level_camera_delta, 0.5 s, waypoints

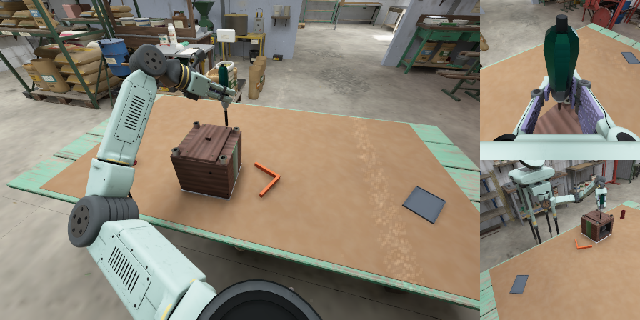R -49 253 596, 70 51 50, 59 -1 -81, 29. Base. Head 14 43. Camera 591, 0 68 73, 100 0 0

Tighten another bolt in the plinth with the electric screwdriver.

R500510499500500500471 B500500500 E499500
